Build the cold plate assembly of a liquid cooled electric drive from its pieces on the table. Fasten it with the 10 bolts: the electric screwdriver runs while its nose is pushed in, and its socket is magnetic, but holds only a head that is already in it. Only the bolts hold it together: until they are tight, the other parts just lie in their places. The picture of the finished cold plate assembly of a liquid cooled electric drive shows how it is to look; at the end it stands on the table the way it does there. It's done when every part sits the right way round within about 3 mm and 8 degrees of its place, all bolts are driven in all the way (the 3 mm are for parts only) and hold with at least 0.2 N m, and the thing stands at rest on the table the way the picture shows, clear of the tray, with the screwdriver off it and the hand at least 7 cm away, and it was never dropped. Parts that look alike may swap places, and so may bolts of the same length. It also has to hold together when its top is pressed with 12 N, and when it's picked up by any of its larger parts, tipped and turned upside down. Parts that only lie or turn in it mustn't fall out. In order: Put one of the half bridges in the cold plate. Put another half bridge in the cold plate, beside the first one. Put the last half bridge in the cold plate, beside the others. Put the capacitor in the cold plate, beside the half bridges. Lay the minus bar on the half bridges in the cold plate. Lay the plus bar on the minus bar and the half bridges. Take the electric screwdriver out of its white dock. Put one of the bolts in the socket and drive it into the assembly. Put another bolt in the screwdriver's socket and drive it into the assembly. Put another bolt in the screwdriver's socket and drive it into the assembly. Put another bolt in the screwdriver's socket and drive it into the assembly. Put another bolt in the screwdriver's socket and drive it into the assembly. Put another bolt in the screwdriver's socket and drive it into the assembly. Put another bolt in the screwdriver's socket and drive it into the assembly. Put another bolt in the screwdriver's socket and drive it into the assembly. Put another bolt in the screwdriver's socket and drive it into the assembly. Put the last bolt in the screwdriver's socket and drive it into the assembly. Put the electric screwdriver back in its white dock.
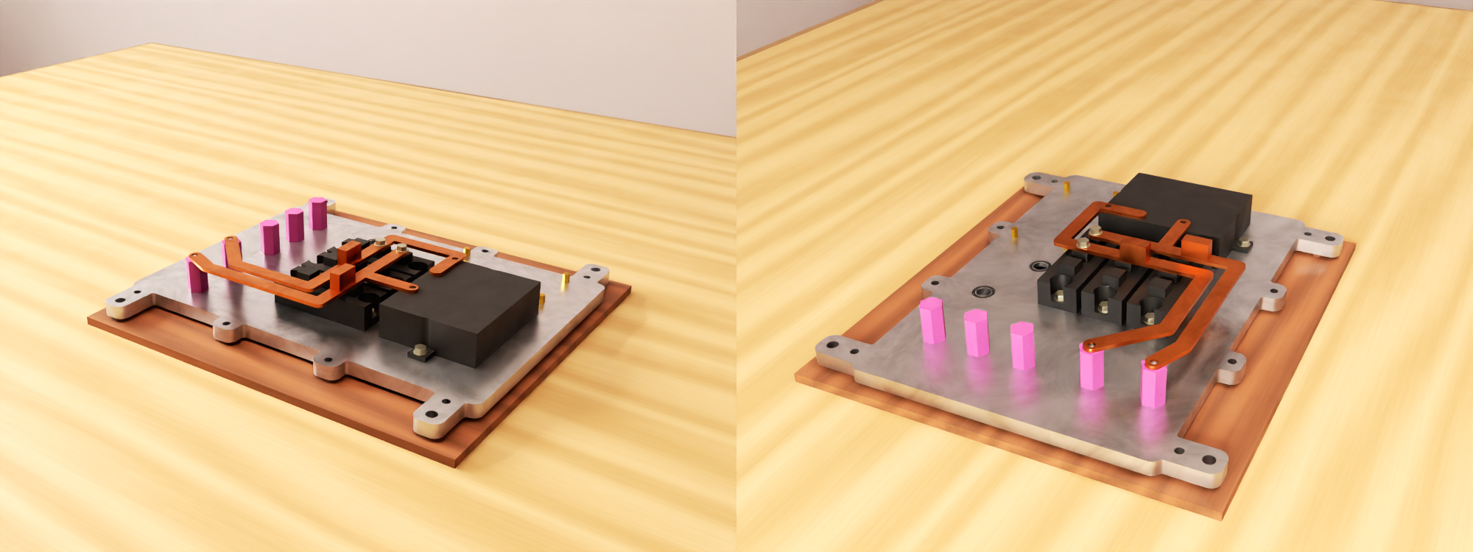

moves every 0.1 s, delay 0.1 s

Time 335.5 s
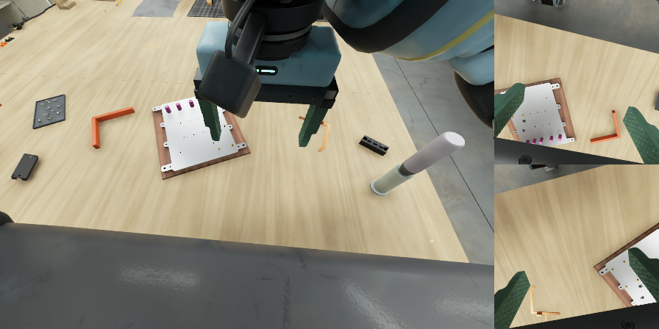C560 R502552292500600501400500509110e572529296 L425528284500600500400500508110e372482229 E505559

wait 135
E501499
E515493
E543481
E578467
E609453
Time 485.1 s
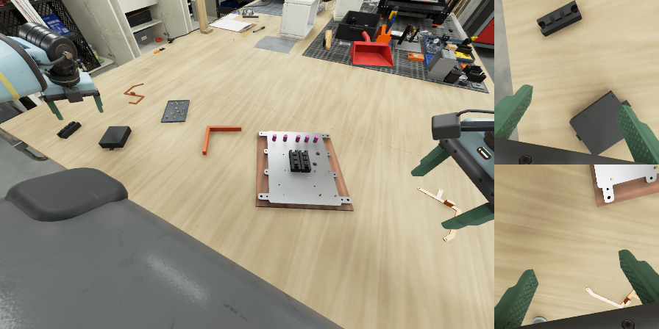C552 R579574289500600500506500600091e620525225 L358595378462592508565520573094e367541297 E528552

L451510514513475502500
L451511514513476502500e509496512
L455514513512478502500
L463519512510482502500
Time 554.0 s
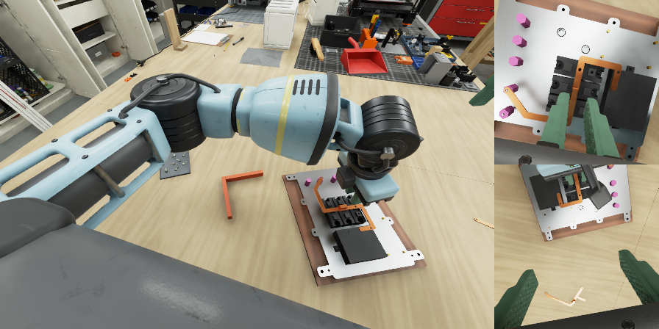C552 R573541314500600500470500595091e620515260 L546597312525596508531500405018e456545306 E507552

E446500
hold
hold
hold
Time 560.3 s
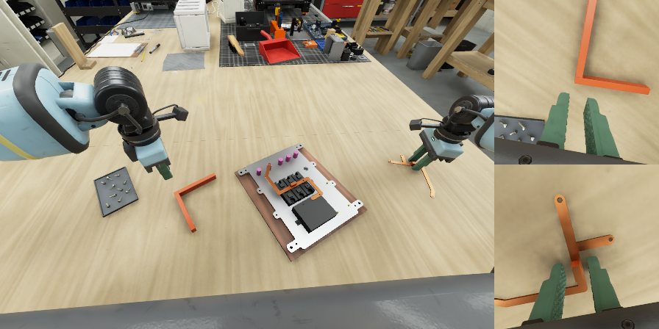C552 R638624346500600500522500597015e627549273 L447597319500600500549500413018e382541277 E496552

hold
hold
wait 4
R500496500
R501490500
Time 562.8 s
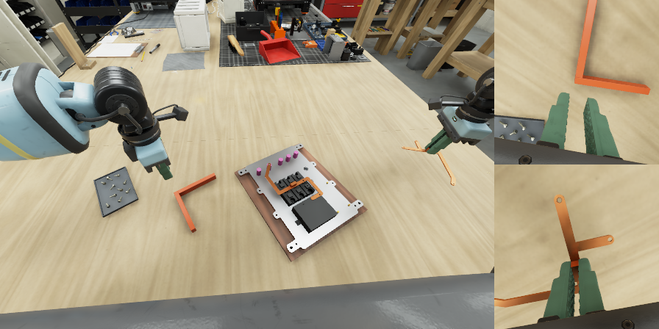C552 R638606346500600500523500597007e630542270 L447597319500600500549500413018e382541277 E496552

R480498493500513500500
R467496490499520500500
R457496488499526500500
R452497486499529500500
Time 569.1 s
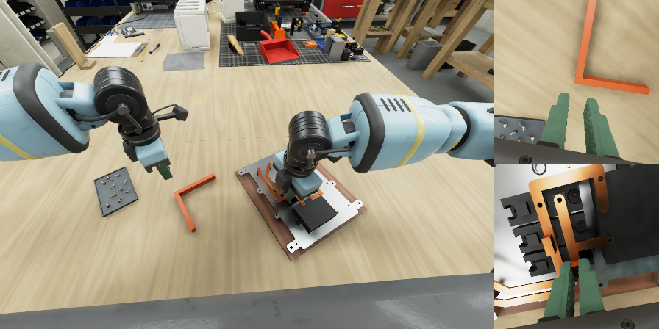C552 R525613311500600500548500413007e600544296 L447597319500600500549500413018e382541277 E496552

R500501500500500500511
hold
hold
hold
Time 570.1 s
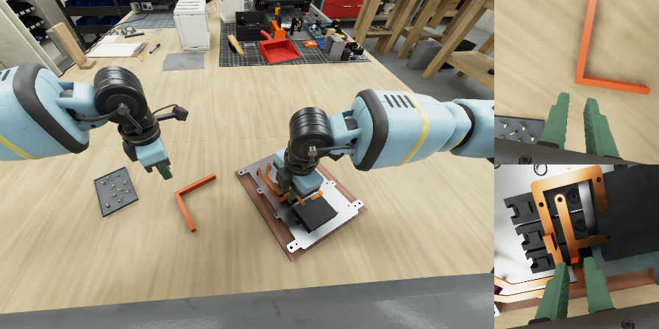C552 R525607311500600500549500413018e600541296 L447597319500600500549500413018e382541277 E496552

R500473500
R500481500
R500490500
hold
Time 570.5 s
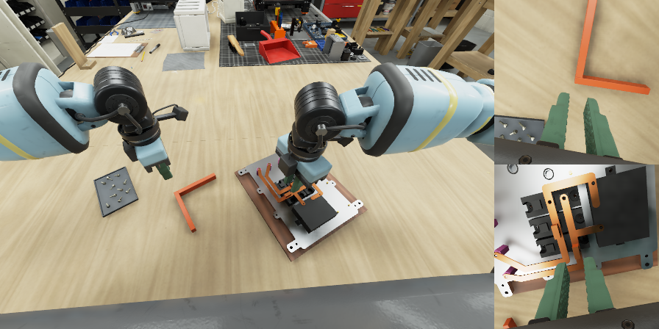C552 R525598311500600500548500413018e601537296 L447597319500600500549500413018e382541277 E496552

R500500500
hold
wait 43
B498504500
B493511500
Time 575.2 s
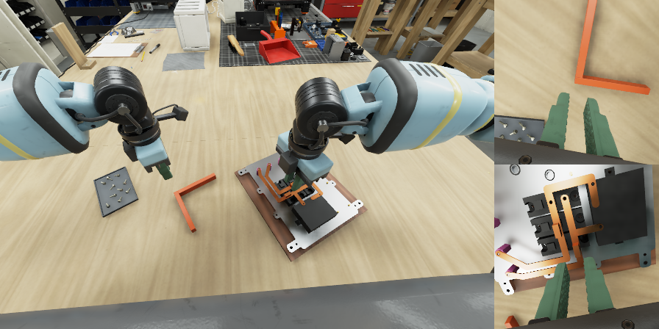C552 R525598311500600500548500413018e600537295 L447597319500600500549500413018e381541277 E496552

B487519500
B483526500
B482529500
B482528500
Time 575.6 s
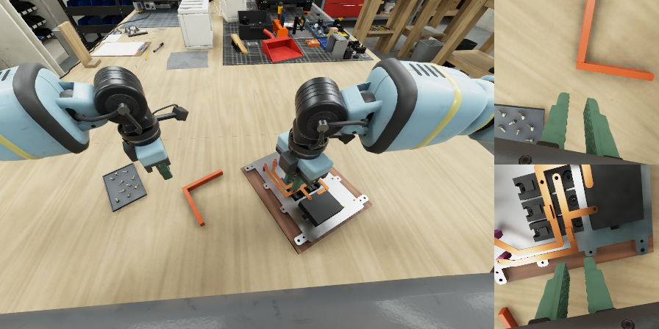C552 R525598312500600500548500413018e601537296 L447597319500600500549500413018e382541278 E496552

B485524500
B489518500
B494509500
hold
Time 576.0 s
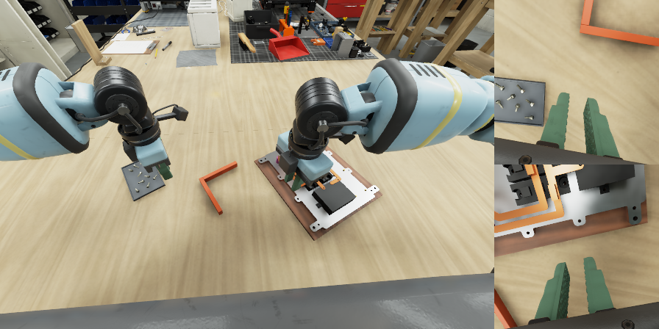C552 R526598312500600501548500412018e601537296 L447597319500600500549500413018e383541278 E496552

hold
hold
hold
hold
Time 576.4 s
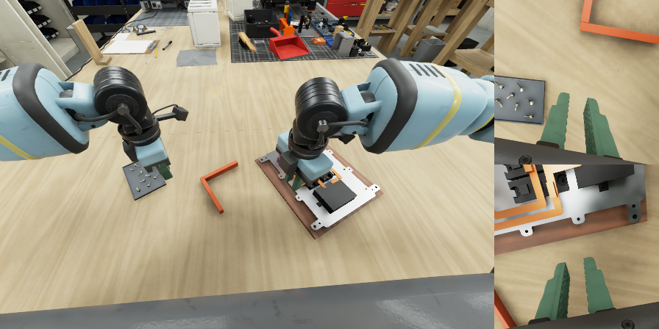C552 R525598311500600500548500413018e601537296 L447597319500600500549500413018e382541277 E496552

hold
hold
hold
hold
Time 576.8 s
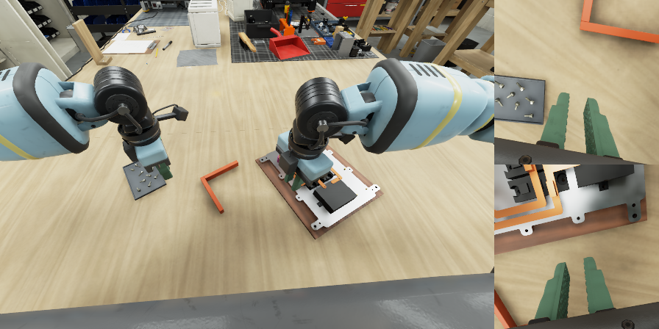C552 R525598311500600500548500413018e601537296 L447597319500600500549500413018e382541277 E496552

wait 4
E499500
E484500
E455500
E422500
E400500
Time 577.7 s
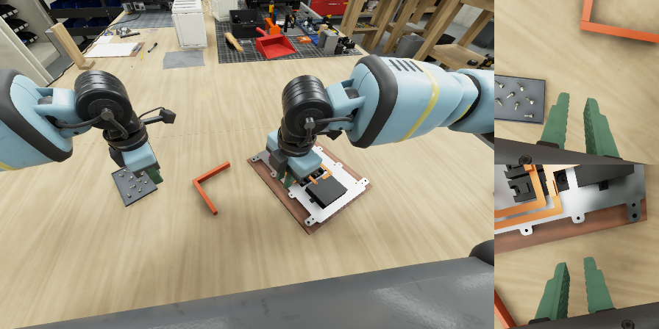C552 R513598315500600500561500421018e590537310 L434597311500600500561500421018e376541260 E487552

E397500
E416500
hold
hold
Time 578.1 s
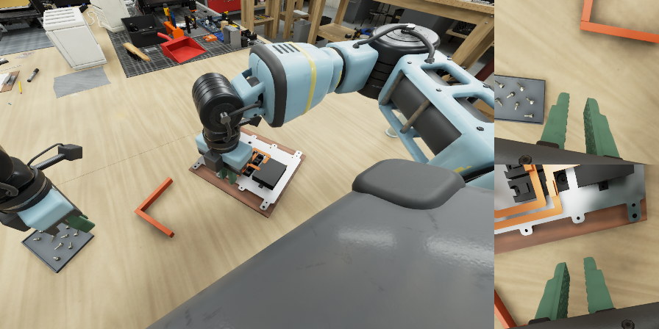C552 R481598315500600500586500449018e554537339 L410597281500600500586500449018e375541213 E466552

hold
hold
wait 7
R501500500500500500504
R507498504
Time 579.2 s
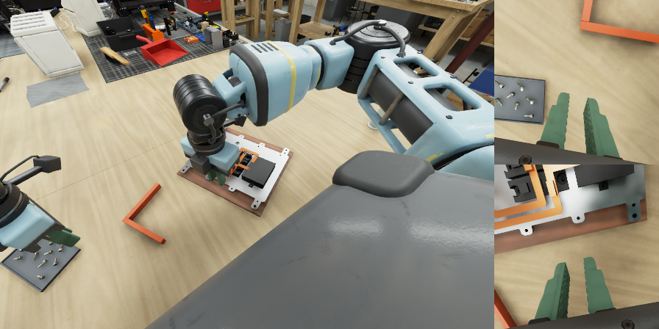C552 R479598314500600500587500451018e551537341 L408597279500600500587500451018e375541209 E464552

R515496508
R526494514500501500500
R535493519500502500503
R540490522
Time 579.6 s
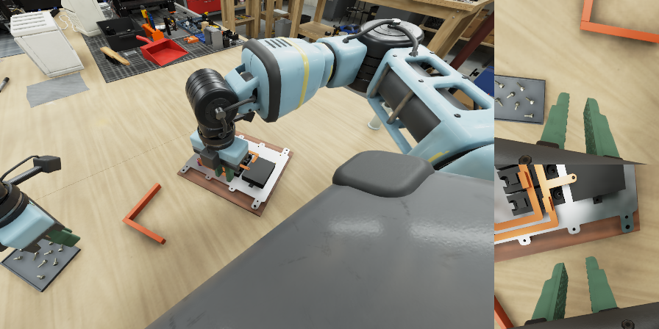C552 R490596320500600500587500450025e564536340 L408597279500600500587500451018e375541209 E464552

R543489523500501500503
R543488524500501500500e550496489
R543489526500502500500
R543489526
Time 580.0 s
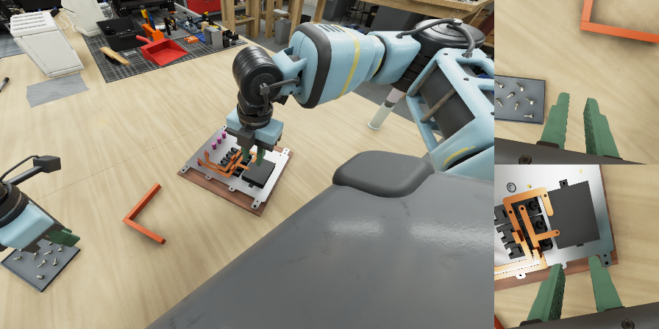C552 R506591329499600500586501449028e586535336 L409596279500600500587500451018e375541209 E464552

R544488526500501499505
R545488525500501499500e540500479
R545489525500502500503
R545490525500502500500
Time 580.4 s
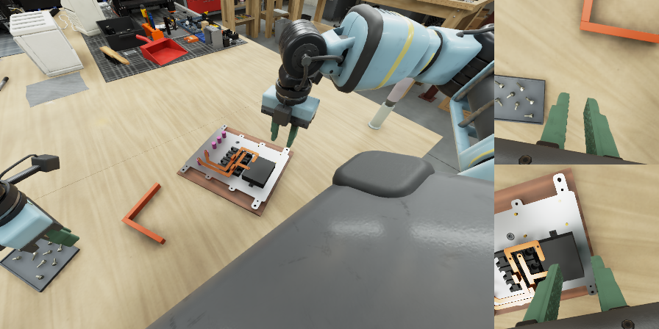C552 R525586340500600500585501447036e603536327 L408597279500600500587500451018e375541209 E464552

R545490525500502499503
R544487526
R544488525500501500503
R544489525500502500500
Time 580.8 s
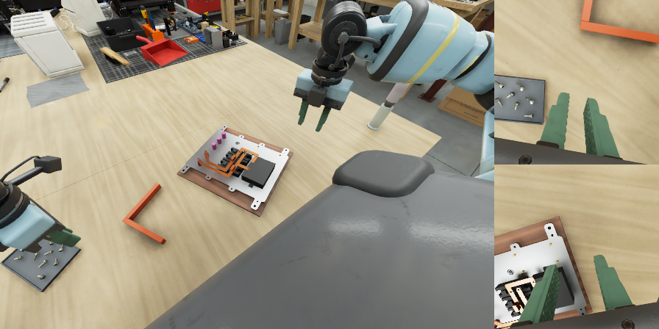C552 R545582351500600500584500445042e615538318 L408597279500600500587500451018e375542209 E464552

R543491525501502500503
R543490526
R544489525500501499503
R545488525500502499500
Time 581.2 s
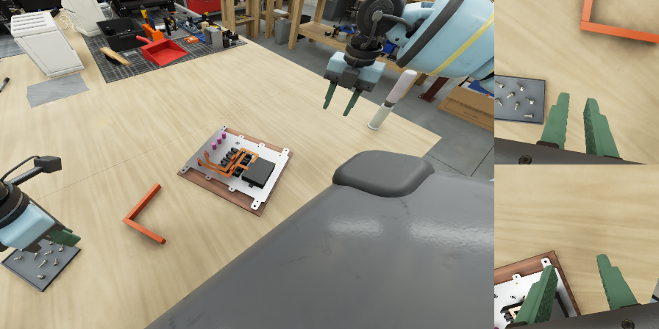C552 R564577362499600500582501443048e621539312 L408597279500600500587500451018e375542209 E464552

R544488525500502500503
R545488526
R545489526501501500503
R544489525501502499500
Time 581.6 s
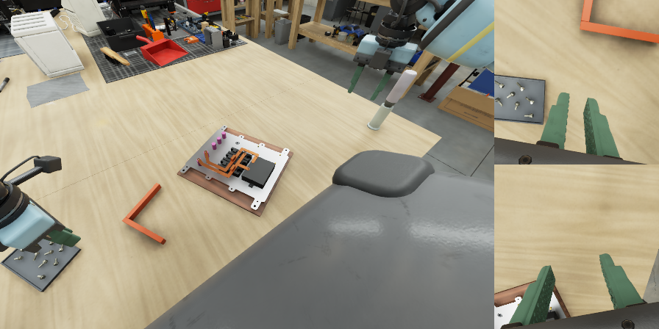C552 R584572373499600499581500441054e622539310 L408597279500600500587500451018e375542209 E464552

R544488525
R544488526501501499500
R545489527501502499505
R544489527
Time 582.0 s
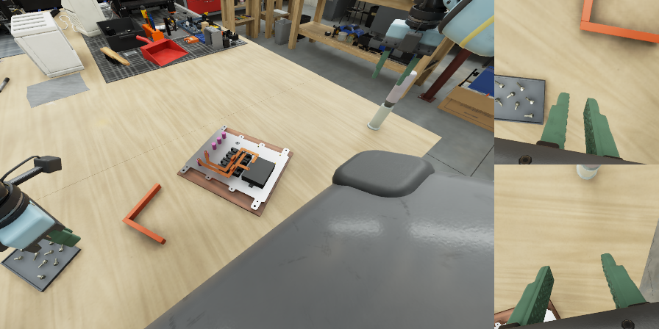C552 R603567383499600500580501440059e619538314 L408597279500600500587500451018e375542209 E464552

R542490526501501499503e479487519
R536494522501501499500
R530496519501501499500
R525500515
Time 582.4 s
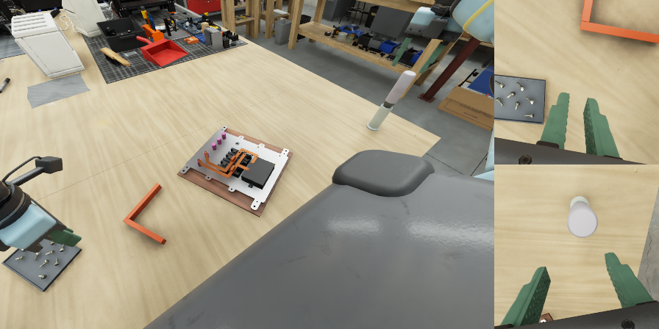C552 R620565393499600500578501438062e609534322 L408598279500600500587500451018e375542210 E464552

R516506510501501499500
R508511506
R503508503
hold
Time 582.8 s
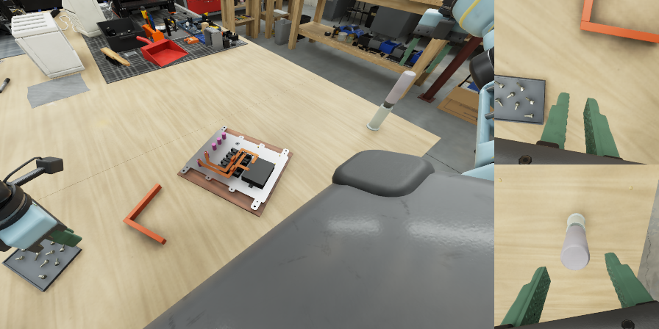C552 R626568396499600500578501437062e605532325 L408598279500600500587500451018e375542210 E464552

hold
hold
hold
hold
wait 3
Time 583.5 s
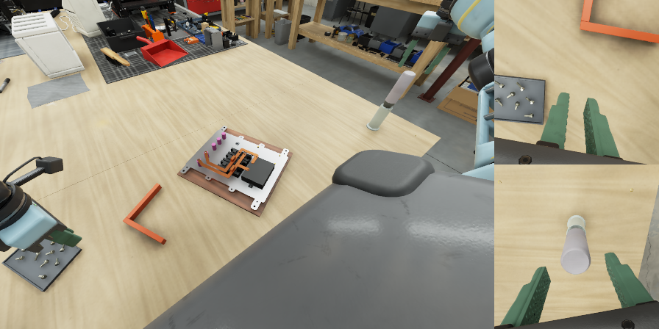C552 R626568396500600500578500437062e605532325 L408598279500600500587500451018e375542210 E464552

R500505501
R500511502
R500518502
R500524501
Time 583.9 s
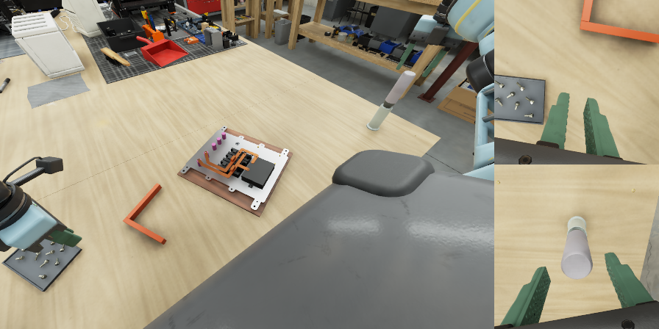C552 R626573397500600500578500437062e606534325 L408598279500600500587500451018e375542210 E464552

R501528500
R501528499
R500525499
R500521500
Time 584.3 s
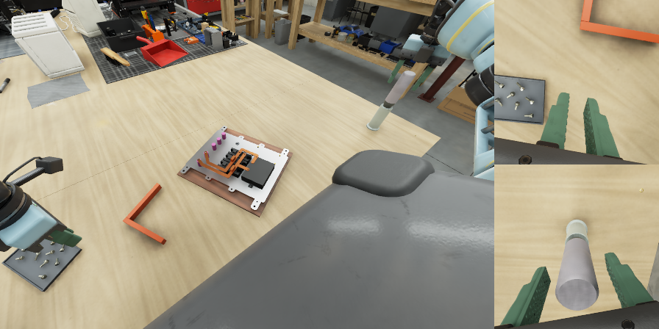C552 R626585397500600500578500437062e609539322 L408598279500600500587500451018e375542210 E464552

R499516500
R499512500
R500507500
hold
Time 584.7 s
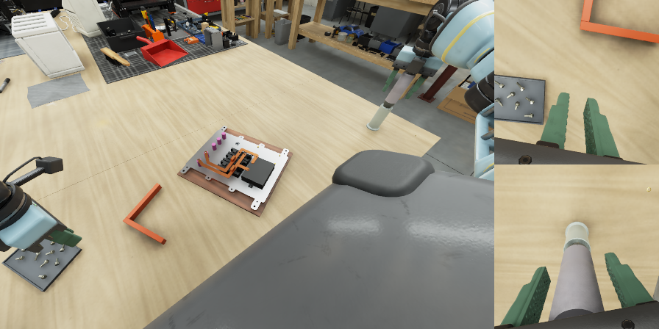C552 R626589397500600500578500437062e610540322 L408598279500600500587500451018e375542210 E464552

hold
R500500499500500500460
R500500500500500500460
R500500500499500500466
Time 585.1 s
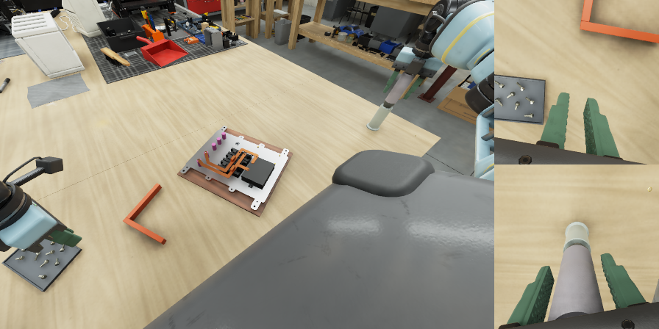C552 R626589397500600500578500437036e610541322 L408598279500600500587500451018e375542210 E464552

hold
R499500500500500500500
hold
hold
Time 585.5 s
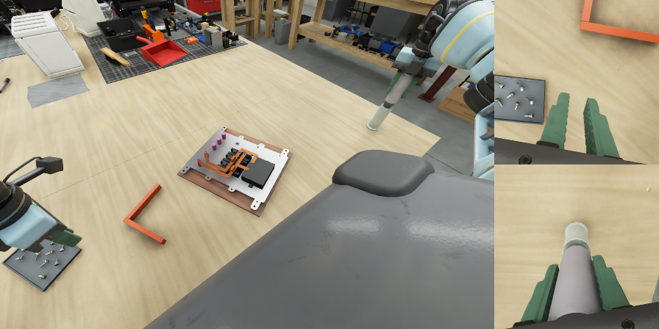C552 R626589397500600500578500437036e610540322 L408598279500600500587500451018e375542210 E464552

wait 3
R500498500
R500491500
R500482500
R500471500
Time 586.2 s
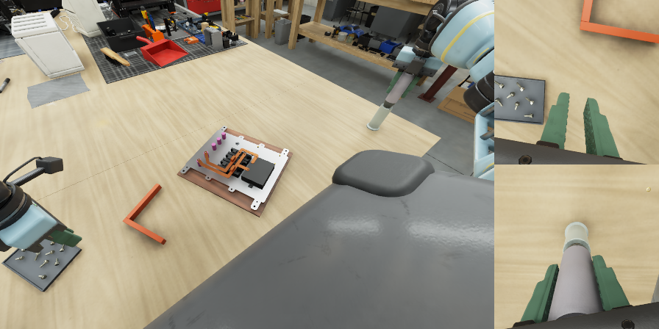C552 R626587397500600500578500437036e609539322 L408598279500600500587500451018e375542209 E464552

R499466499
R499464500
R500464500
R500464500
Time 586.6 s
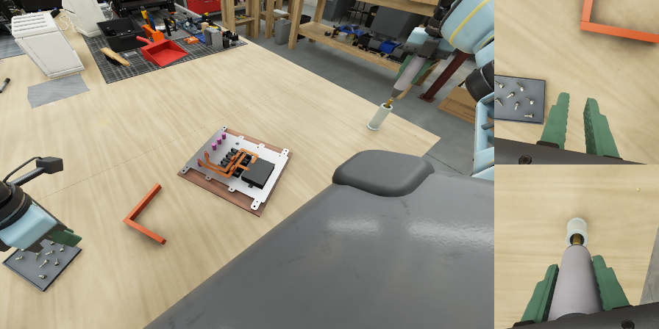C552 R626571397500600500578500437036e605534325 L408598279500600500587500451018e375542210 E464552

R500467500
R500474500
R500482499
R500491500
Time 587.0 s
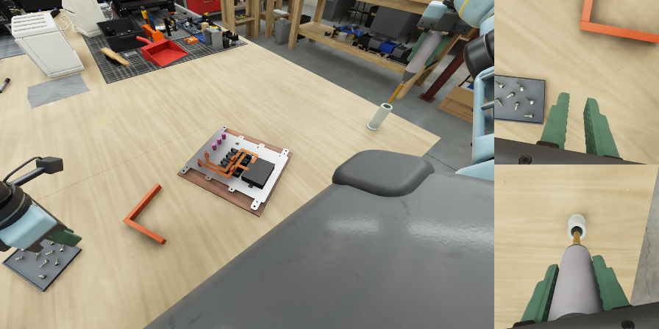C552 R626560397499600500578500437036e599526328 L408598279500600500587500451018e375542210 E464552

hold
hold
hold
hold
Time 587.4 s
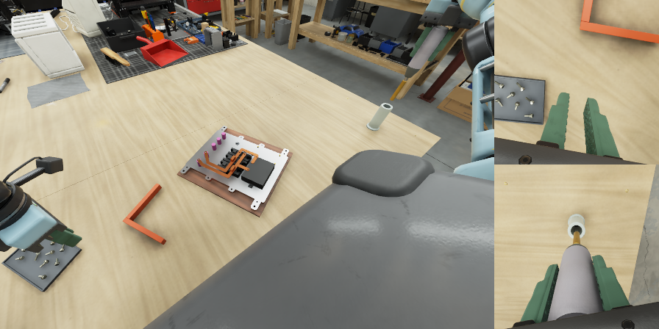C552 R626560397500600500578500437036e598525329 L408598279500600500587500451018e375542210 E464552

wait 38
E514500
E541500
E575500
E601500
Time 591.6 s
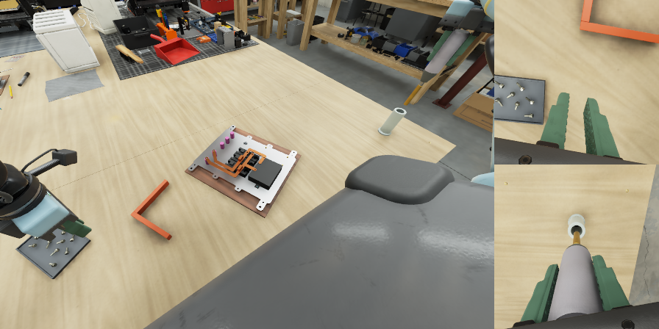C552 R655560369500600500564500423036e614525308 L419598296500600500577500436018e373542233 E475552

E611500
E600500
E571500
hold
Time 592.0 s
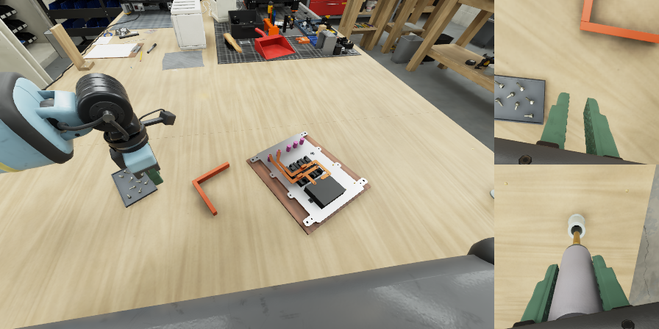C552 R696560297500600500529500404036e634525256 L450598321500600500545500411018e384542282 E498552

hold
hold
hold
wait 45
R498499500 L499500500
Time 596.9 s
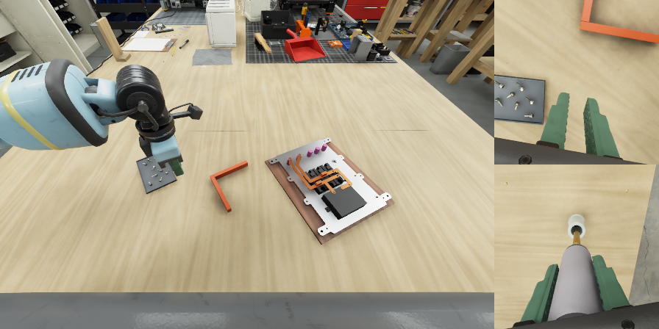C552 R698560290500600500526500403036e635525252 L453598323500600500542500409018e385542286 E500552

R493499501500499500500 L494502502500501500500
R486499502500497500500 L489505505500502500497
R477499504500496500500 L482509508500503500507
R469499506500495501500 L475511511500504500500
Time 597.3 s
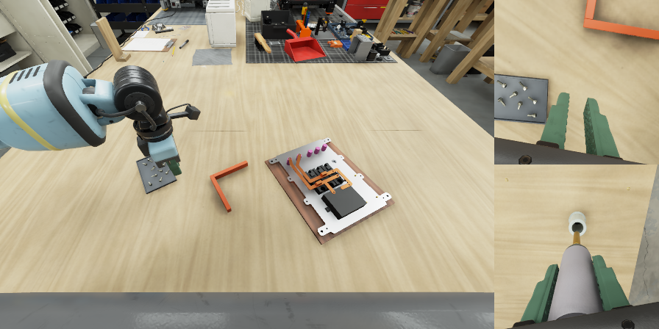C552 R693560291501600500529500404036e640532243 L448600325500600500540500408015e383543284 E500552

R463499507500494501500 L469513513500505500500
R456498508500493501500 L463516514500506500500
R452498509500492501500 L459519515500507500496
R449497509500492501500 L459520515501507500500
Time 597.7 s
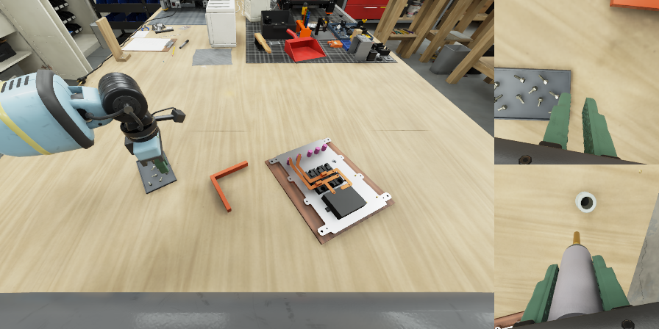C552 R675560295500600500539500408036e642536233 L433607331500600500531500405012e377546279 E500552

R448496508500492501500 L464522513501506500500
R448497509500492501500 L472524510500505500500
R450498510500491501500 L482525507500503500500
R449498511500491500500e499497503 L492522504e501505500
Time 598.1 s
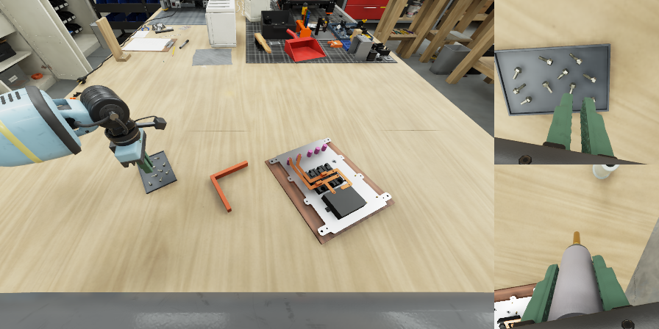C552 R653559299500600500550500414036e643537231 L421617336500600500524500403011e374550275 E500552

R447496511500492500500 L498516501
R448496511500492501500 L500508500501500500503
R450497510500491501500
R450497510500491501500 L501500500500500500500
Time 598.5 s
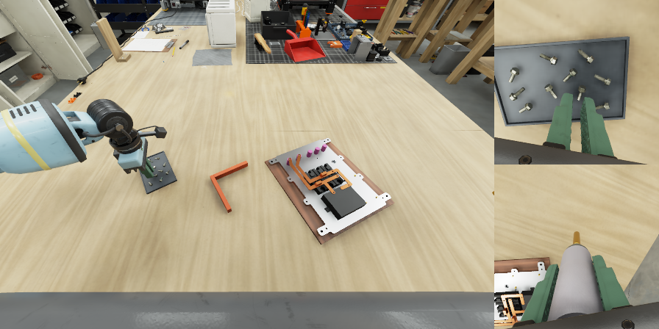C552 R632559304500600500561500421036e642536235 L421622336500600501524500403014e375551276 E500552

R450497510500492500500e495493519 L501499500500500500496
R449497510500492500500
R448497509501491501500
R448499509500491501500e490494526
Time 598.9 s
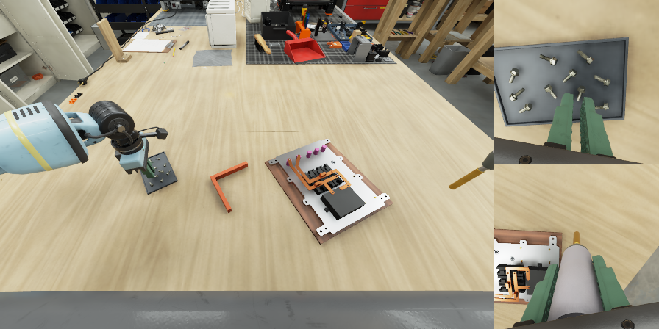C552 R610560308500600500570500429036e640536244 L421624336500600500524500403010e375552276 E500552

R448498510500492500500 Le499503501
R449498511500492500500e485492531
R450499510500492500500 L499501499e499503500
R450496510501491501500e481488530
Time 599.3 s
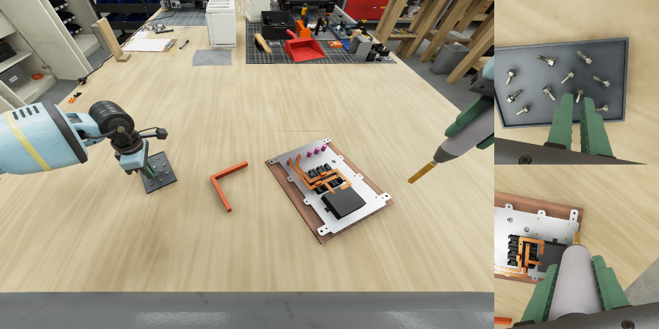C552 R588559313500600501579500438036e633532258 L421622337500600501524501403010e375551276 E500552

R449501509499491500500
R450496511500492500500e476482530
R450498511500492501500
R450498511501492501500
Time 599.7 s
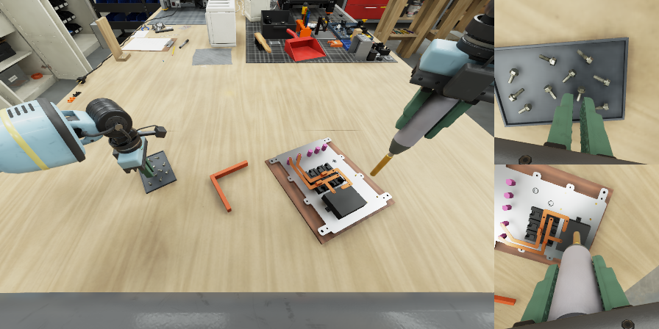C552 R566558317500600500586500449036e623526271 L421622336500600501524501403010e375551276 E500552

R449498511501492500500e467490530
R449497510500491500500
R450497509500491500500
R450496509501492500500
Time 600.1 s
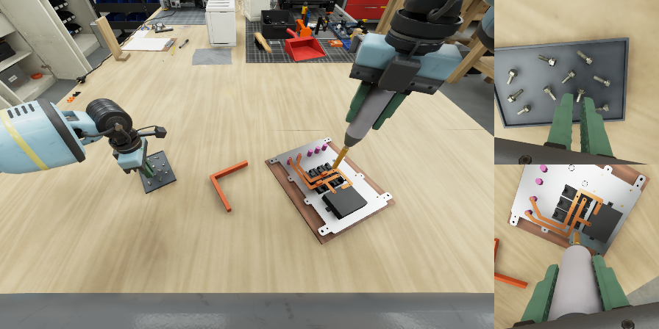C552 R544556321500600500592500460036e608521284 L421621336500600501524501403010e375551275 E500552

R450498510500492500500
R450499509500492501500
R450500508500491501500
R450500508501491500500
